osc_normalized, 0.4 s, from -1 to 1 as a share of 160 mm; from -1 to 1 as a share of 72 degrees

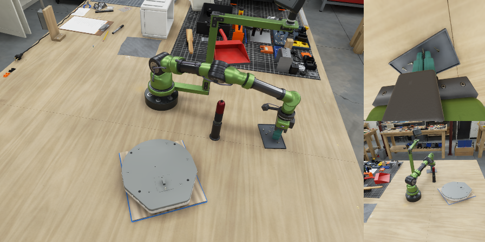R 143 566 15, 1 0 -100, 98 -18 0, 6. Camera 1027 251 896, -71 -10 -70, -18 98 5

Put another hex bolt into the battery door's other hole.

[0.007, -0.003, 0.045, 0.000, 0.000, -0.006, 1.00]
